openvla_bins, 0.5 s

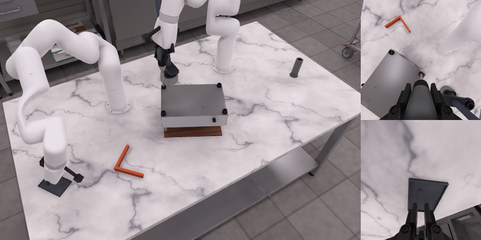R -497 228 1121, -33 55 77, -28 72 -64, 13. L -80 -276 1180, -22 77 60, -63 -59 52, 36. Camera 1049, 0 -66 -75

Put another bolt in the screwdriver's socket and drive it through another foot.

128 128 128 128 128 128 37 129 131 132 128 128 128 75
